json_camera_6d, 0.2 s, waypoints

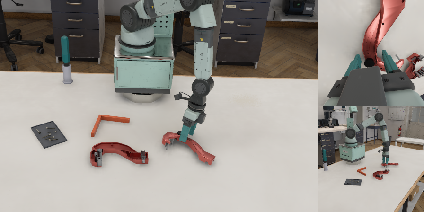R 111 116 1727, -24 86 44, -43 31 -85, 64. Camera 1091, 5 -83 -56
{"arm": {"position": [0.111, 0.116, 1.727], "rotation": [0.868, 0.395, -0.300, -0.434, 0.309, -0.846], "gripper": 0.064}}

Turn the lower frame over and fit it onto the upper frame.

{"arm": {"position": [0.111, 0.125, 1.732], "rotation": [0.869, 0.394, -0.300, -0.433, 0.310, -0.846], "gripper": 0.064}}
